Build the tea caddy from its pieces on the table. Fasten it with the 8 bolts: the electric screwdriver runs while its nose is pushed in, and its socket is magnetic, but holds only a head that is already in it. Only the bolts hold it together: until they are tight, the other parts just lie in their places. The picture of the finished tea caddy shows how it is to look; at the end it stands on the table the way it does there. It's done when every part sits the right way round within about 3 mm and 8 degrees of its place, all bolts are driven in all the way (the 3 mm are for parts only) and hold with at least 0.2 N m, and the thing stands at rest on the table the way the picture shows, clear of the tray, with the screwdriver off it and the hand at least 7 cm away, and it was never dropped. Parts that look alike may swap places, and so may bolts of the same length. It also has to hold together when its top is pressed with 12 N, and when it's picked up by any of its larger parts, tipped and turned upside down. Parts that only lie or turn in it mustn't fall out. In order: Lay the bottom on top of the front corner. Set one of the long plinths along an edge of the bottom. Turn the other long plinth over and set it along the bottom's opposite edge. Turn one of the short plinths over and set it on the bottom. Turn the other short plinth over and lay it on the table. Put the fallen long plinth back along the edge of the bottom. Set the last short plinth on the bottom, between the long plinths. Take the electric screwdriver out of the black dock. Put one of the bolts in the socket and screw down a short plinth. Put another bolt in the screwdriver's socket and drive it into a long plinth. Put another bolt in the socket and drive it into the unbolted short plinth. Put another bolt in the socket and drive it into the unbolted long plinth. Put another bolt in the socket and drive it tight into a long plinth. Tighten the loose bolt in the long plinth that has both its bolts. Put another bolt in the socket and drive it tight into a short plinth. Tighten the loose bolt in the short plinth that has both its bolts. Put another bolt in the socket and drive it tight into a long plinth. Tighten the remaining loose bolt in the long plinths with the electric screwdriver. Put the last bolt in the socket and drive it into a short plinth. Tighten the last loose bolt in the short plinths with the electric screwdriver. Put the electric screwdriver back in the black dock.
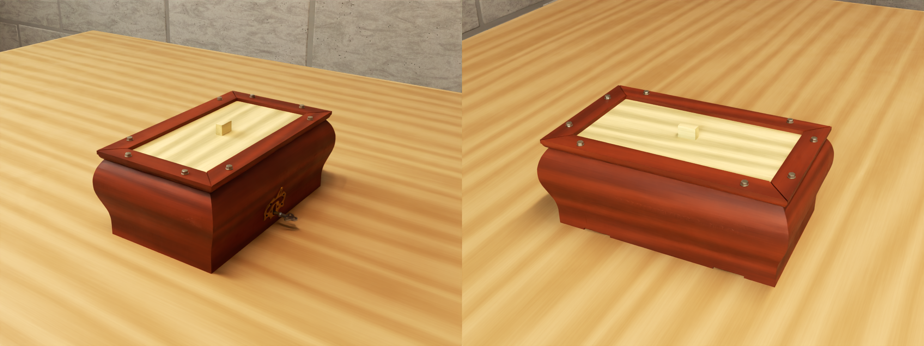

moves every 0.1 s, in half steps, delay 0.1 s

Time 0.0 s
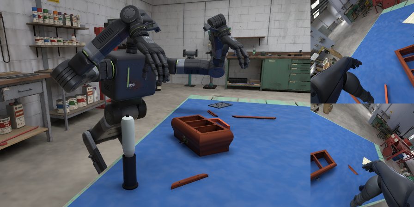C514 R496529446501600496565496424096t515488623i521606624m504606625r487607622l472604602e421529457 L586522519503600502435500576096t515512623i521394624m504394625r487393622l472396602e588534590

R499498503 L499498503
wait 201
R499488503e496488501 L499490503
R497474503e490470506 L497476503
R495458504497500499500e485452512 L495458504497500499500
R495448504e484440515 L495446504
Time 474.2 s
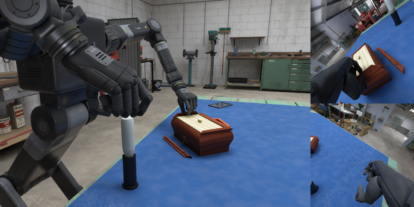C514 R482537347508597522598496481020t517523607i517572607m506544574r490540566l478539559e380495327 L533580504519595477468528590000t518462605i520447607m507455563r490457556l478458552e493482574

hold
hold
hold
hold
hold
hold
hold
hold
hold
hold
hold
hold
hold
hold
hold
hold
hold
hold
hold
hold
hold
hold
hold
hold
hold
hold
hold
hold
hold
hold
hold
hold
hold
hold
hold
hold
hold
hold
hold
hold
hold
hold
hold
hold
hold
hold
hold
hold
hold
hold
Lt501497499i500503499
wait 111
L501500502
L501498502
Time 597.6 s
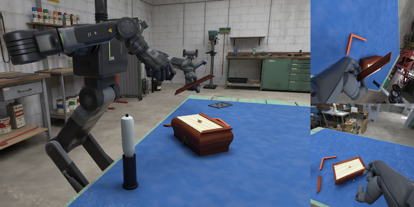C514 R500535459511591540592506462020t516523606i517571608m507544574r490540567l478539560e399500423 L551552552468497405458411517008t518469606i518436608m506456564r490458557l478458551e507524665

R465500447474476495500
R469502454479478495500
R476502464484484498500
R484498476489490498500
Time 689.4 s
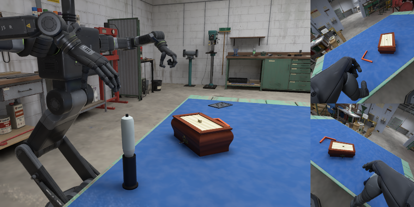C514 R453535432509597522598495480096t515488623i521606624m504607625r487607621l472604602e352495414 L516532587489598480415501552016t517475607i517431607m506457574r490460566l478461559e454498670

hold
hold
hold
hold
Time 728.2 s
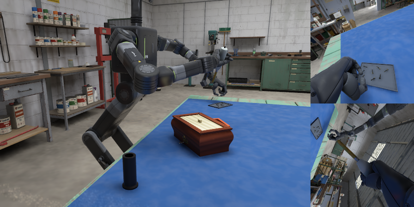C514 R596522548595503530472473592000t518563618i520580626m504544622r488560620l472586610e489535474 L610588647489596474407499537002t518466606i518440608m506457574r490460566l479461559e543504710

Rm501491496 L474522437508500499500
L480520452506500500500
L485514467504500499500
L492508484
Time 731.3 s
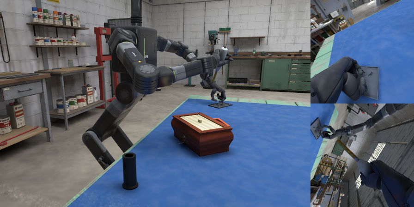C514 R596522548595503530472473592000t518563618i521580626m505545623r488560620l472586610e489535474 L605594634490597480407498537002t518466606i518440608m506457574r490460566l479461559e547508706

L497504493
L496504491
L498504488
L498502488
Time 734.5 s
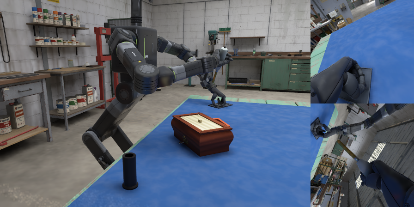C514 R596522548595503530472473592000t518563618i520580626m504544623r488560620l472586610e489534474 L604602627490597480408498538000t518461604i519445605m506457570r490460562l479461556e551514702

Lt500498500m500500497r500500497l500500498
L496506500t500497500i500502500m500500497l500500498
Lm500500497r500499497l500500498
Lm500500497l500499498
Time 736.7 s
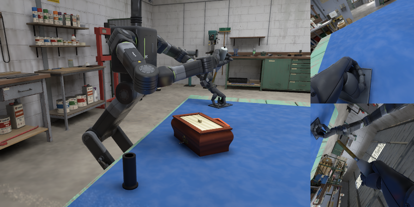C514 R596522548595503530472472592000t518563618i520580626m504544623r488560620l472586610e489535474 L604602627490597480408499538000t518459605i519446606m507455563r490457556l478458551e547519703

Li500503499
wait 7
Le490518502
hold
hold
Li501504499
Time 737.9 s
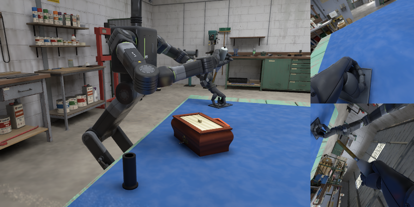C514 R596522548595503530472472592000t518563618i520580626m504544623r488560620l472586610e490535474 L604602627490597480408499538000t518459605i519446606m507455563r490457556l478458551e545521704

hold
hold
hold
hold
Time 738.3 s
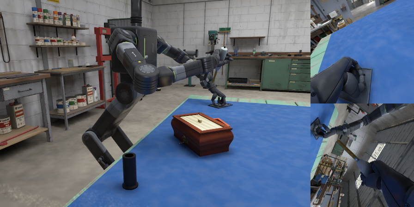C514 R596522548595503530472473592000t518563618i520580626m504544623r488560620l472586610e490535474 L604602627490597480408499538000t518459605i520446606m507455563r490457556l478458551e545521704

hold
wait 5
Le491516499
hold
hold
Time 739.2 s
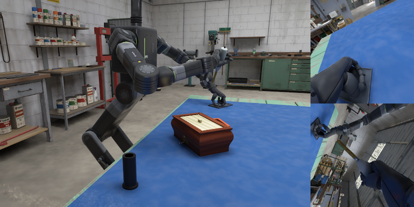C514 R596522548595503530472473592000t518563618i520580626m504544623r488560620l472586610e489534474 L604602627490597480408498538000t518459605i520446606m507455563r490457556l478458551e544523704

hold
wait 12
Rt502525483 L496504500t501493496i501507496m500500501
L496500500t502487492i502512492r500500501l500500501
L496490500t502485490i503514490
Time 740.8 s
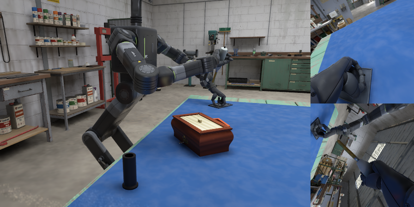C514 R596522548595503530472473592000t517563618i520580626m504544623r488560620l472586610e489535474 L604602627490597480408498538000t518459605i520446606m507455563r490457556l478458551e544523704

L496480500t502484490i503515490r500500499l501500500
Ri500494500 L499468498m500500499r500500499l500500499
L499466498
L500470500
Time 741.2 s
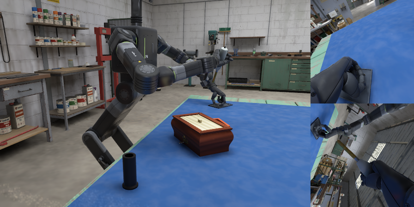C514 R596522548595503530472473592000t517563618i520580626m504544623r488560620l472586610e489534474 L604598627489597480408498538000t518459605i519446607m507455563r490457556l478458551e544521705

L498482501
hold
hold
hold
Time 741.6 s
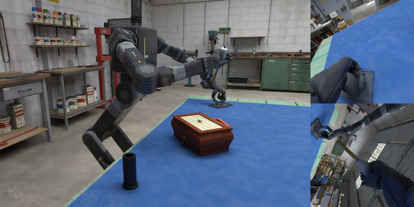C514 R596522548595503530472473592000t517563618i520580626m504544623r488560620l472586610e489534474 L604595628489597480408498538000t518459605i519446607m507455563r490457556l478458551e544519706

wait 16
Lt502485490
hold
hold
hold
hold
hold
hold
hold
hold
hold
Li503516488
hold
L497496497
L493490494494496502500
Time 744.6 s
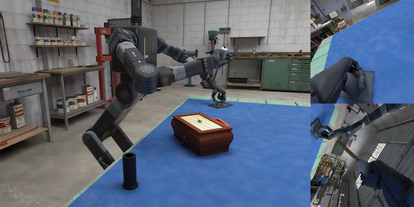C514 R596522548595503530472473592000t517563618i520580626m504544623r488560620l472586610e489534474 L604595627489597480408498538000t518459605i520446607m507455563r490457556l478458551e544520706

L491480486488492502500
L486470480480488503500
L483462472474484506500
L482460470471482507500
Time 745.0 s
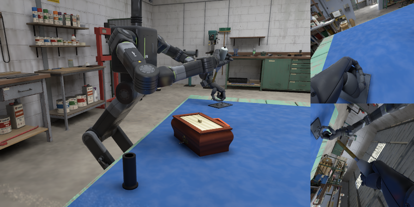C514 R596522548595503530472473592000t517563617i520580626m504544623r488560620l472586610e489534474 L602590624489594467405499531000t518459605i520446607m507455563r490457556l478458551e542518708

R498498501 L480462471468482506500
R501502508 L478468472468482506500
R505508518 L478470470468480506500
R511516534 L479474467468480506500
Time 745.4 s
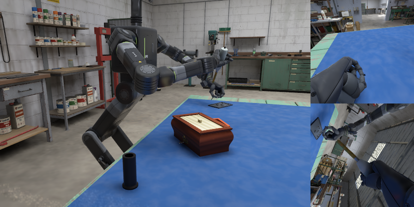C514 R597523550595503530472473592000t517563617i520580626m504544623r488560620l472586610e491535475 L599583618491584446402501518000t518459605i520446607m507455563r490457556l478458551e538519710

R519524549 L478476466467480504500
R523530560 L478478466467482502500
R522532564501502502500 L476480466467482502500
R519534568 L476480464467482502500
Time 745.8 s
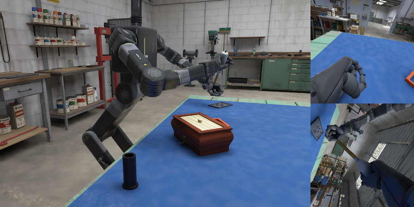C514 R602530562595503530472472592000t517563617i520580626m504544623r488560620l472586610e498540483 L595578611497568427400501504000t518459605i520446607m507455563r490457556l478458551e532526710

R515532567 L478482466468480500500
R515526563 L478486466467480498500e434588478
R515520556 L476490464469480497500t502485491i503516488
R513512540 L476492464469482497500
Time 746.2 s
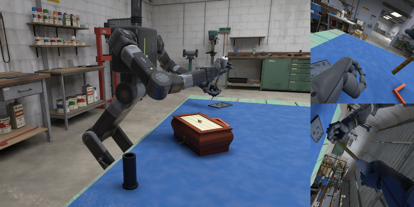C514 R605536575596503529473472592000t517563617i520580626m504544623r488560620l472586610e504545492 L591575605509550414400501491000t518459605i520446607m507455563r490457556l478458551e519543706

R509506522 L476492466471482496500
L484482470477486496500
R500498500 L491474471486490497500
L498470479493496498500
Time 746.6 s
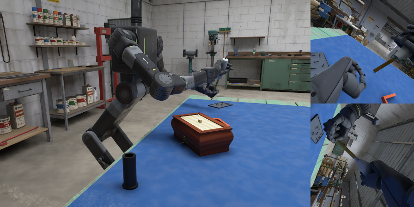C514 R607537578596503529473472592000t517563617i520580626m504544623r488560620l472586610e505546495 L588572599519536408402501481000t518459605i519446607m507455563r490457556l478458551e506557697

L501476487
hold
L499494498
L497496499
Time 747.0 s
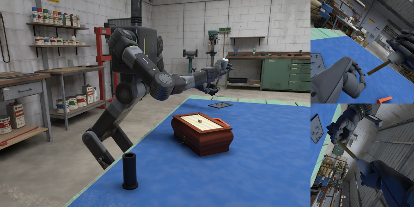C514 R607537578596503529473472592000t517563617i520580626m504544623r488560620l472586610e506546495 L588569598519534408402500480000t518459605i519446607m507455563r490457556l478458551e507558697

L497498499
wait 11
Li504516487
hold
hold
hold
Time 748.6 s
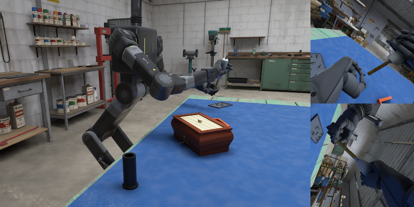C514 R607537578596503529473472592000t517563617i520580626m504544623r488560620l472586610e506546495 L588569598519534408402501480000t518459605i519446607m507455563r490457556l478458551e507558697

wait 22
L499496496
L495494493t502486492
L495490491
L497490493
L500488494
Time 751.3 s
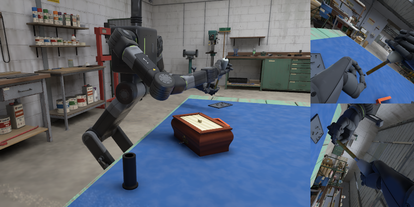C514 R607537578596503529473472592000t517563617i520580626m504544623r488560620l472586610e506546495 L588568597519534408402501480000t518459605i519447607m507455563r490457556l478458551e508558696

hold
L499494496
R497498499
hold
L499496496i504516486
L500498494
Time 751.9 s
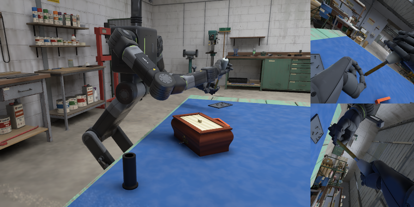C514 R607537578596503529473472592000t517563617i520580626m504544623r488560620l472586610e506545495 L588567596519534408402501480000t518459605i519446607m507455563r490457556l478458551e508558696

L502498493
L502500495
L500498496
L497498497
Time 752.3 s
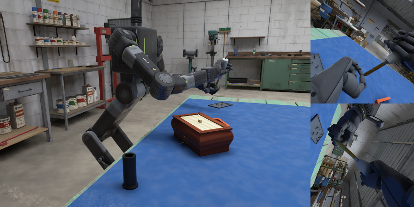C514 R607537578595503529473472592000t517563617i520579626m504544623r488560620l472586610e506545495 L588567595519534408402501480000t518459605i519446607m507455563r490457556l478458551e509559695

L496496500
L494494502
Ri499495500
L498496501
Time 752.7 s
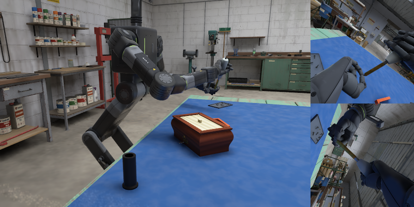C514 R607537578595503530473472592000t517563617i520579626m504544623r488560620l472586610e506545495 L588567596519534408402501480000t518459605i519446607m507455563r490457556l478458551e508558696

hold
L502498499
L501498497
L502500495
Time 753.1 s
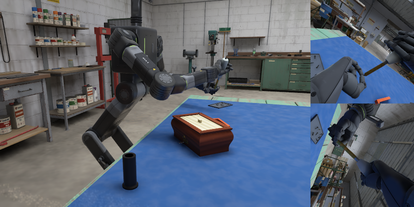C514 R607537578595504529473472592000t517563617i519579626m504544623r488560620l472586610e506545495 L588567596519534408402501480000t518459605i519446607m507455563r490457556l478458551e508558696

hold
Ri501495500 L500498494
L496498495
L492498497
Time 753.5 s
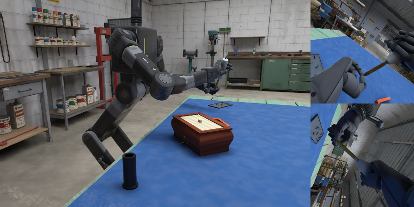C514 R607537578596503529473472592000t517563617i520579626m504545623r488560620l472586610e506545495 L588567595519534408402501480000t518459605i519446607m507455563r490457556l478458551e509559695

L492496497
L494496496
hold
L497498497
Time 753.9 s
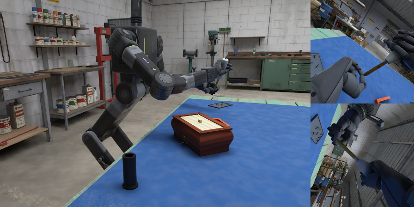C514 R607537578595503530472472592000t517563617i520579626m504545623r488560620l472586610e506545495 L587567595519534408402501480000t518459605i519446607m507455563r490457556l478458551e508559695

hold
hold
Le419564422
hold
hold
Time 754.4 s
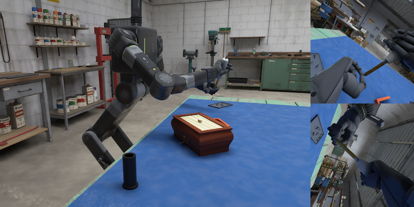C514 R607537578595504530472472592000t517563617i520579626m504545623r488560620l472586610e506545494 L588567595519535408402500480000t518459605i519446607m507455563r490457556l478458551e500565688

hold
hold
hold
hold
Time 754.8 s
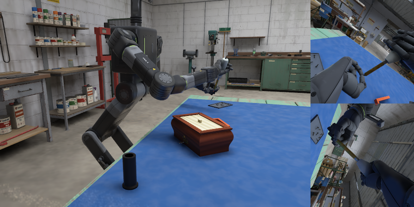C514 R607537578595504530472472592000t517563617i520579626m504545623r488560620l472586610e506545495 L587567595519534408402501480000t518459605i519446607m507455563r490457556l478458551e498567685

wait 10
Lt502486493
hold
hold
hold
hold
Li504517485
hold
hold
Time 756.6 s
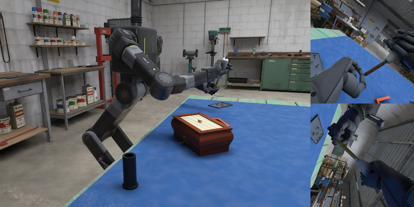C514 R607537578595504530472472592000t517563617i520579626m504545623r488560620l472586610e506545495 L587567595519534408402501480000t518459606i519446607m507455563r490457556l478458551e498567685

hold
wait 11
L500498500
Lt502487493
L503494501
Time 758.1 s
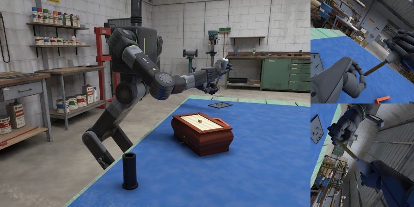C514 R607537578595504530472472592000t517563617i520579626m504545623r488560620l472586610e506545495 L587567595519534408402501480000t518459606i519446607m507455563r490457556l478458551e498567686

L502492499
L501490497
L499488496
L498484494
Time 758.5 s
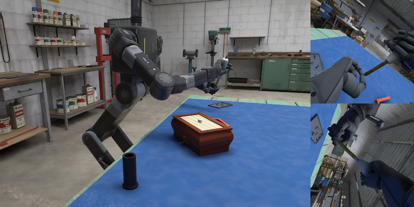C514 R607537578595504530473472592000t517563617i520579626m504544623r488560620l472586610e506545494 L588566596519535408402500480000t518459606i519446607m507455563r490457556l478458551e498567686

L499482492
L501484491
L502486493
L500486494
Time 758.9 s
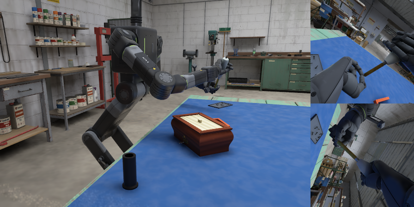C514 R607537578595504530472472592000t517563617i520579626m504544623r488560620l472586610e506544494 L588565595519535408402500480000t517459606i519446607m507455563r490457556l478458551e499567685

hold
hold
hold
hold
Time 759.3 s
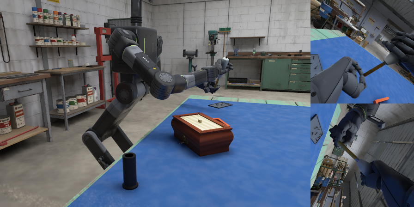C514 R607536578595504530472472592000t517563617i520579626m504544623r488560620l472586610e506544494 L588565595519535408402500480000t517459606i519446607m507455563r490457556l478458551e499567685

L500492496
hold
hold
hold
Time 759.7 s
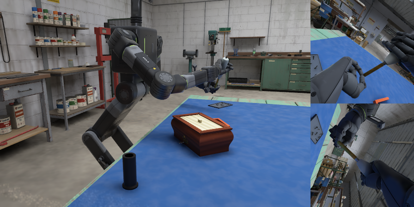C514 R607536578595504530472472592000t517563617i520579626m504544623r488560620l472586610e506544494 L588565595519535408402500480000t517459606i519447607m507455563r490457556l478458551e499567685

hold
hold
hold
L499492496t503490495i504514487
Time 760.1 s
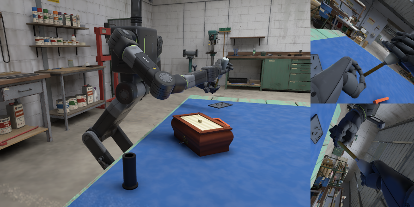C514 R607536578595504530472472592000t517563617i520579626m504544623r488560620l472586610e506544494 L588565595519535408402500480000t517459606i519447607m507455563r490457556l478458551e499567685

L497494499t502494497i503511490
L498498501t502496498i502508493
L498500501t501497499i501506495
L500502500t501498500i501504497
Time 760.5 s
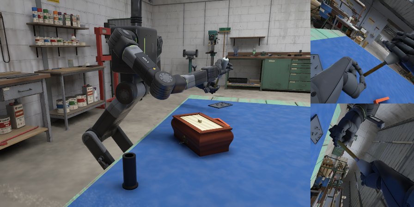C514 R607537578595504530472472592000t517563617i520579626m504544623r488560620l472586610e506545494 L588565595519534408402500480000t517459606i519447607m507455563r490457556l478458551e499567685

L499504498t501499500i501503498
L500504500
L498506501i501502498m500500502r500500501l501500501
L497508503i500501499r500501502l501501502
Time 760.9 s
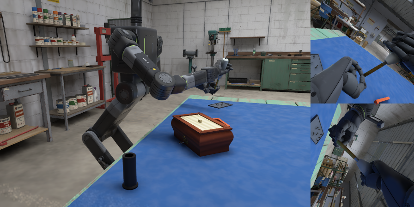C514 R607537578595504530472472592000t517563617i520579626m504544623r488560620l472586610e506545495 L588566595519534408402501480000t518460606i520447607m507455563r490457556l478458551e498567686

L497510503t500500499m500501503
L496512506t500500499m500501503r500501502l501501502
L496514506r500500502
L495516508t500499500m500500502r500500502l500500502
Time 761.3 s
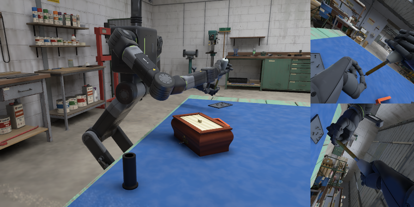C514 R607537578596503529473472592000t517563617i520579626m504545623r488560620l472586610e506546495 L587569597519534408402501480000t518460605i519447607m507456567r490458559l479460554e497566686

L494516507
L495514504i500500501m500500501r500501501l500500501
Lm500500501
L499494498r500500501
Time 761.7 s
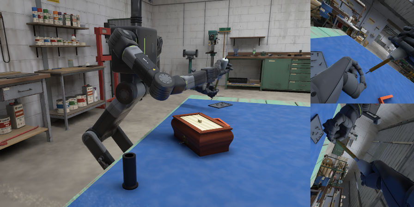C514 R607537578596503529473472592000t517563617i520579626m504544623r488560620l472586610e506546495 L587572598519534408402501480000t518459606i519446607m507456568r490459561l478460555e496566687

hold
Lt500499500
Lm500500501l501500501
Li500501499
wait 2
Li500501500
hold
L500502500
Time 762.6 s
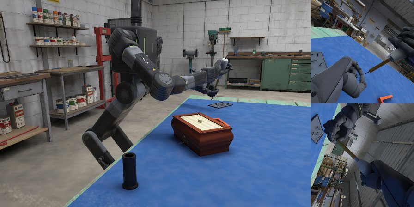C514 R607537578596503529473472592000t517563617i520579626m504544623r488560620l472586610e506546495 L587571598519534408402501480000t518459606i519447607m507456569r490459562l479460556e496566687

hold
L501502502
hold
L500500500
